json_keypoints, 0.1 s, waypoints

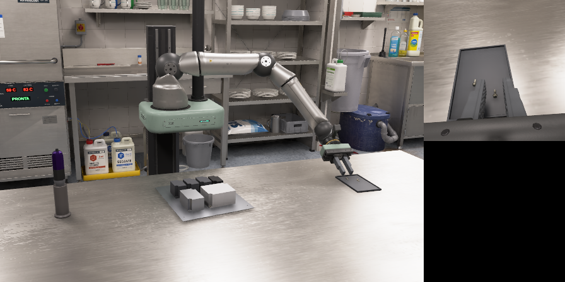R 488 558 34, 88 -8 -47, -9 -100 0, 22. Base. Camera 1755 -408 595, -91 31 -29, 32 95 2
{"arm": {"points": [382.9, 568.0, 90.5, 490.2, 579.3, 33.9, 486.5, 537.5, 34.0]}, "base": [0.0, 0.0, 0.000]}

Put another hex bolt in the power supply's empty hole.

{"arm": {"points": [383.0, 568.7, 82.5, 489.8, 573.3, 25.9, 486.9, 543.4, 25.9]}, "base": [0.0, -0.8, 0.000]}
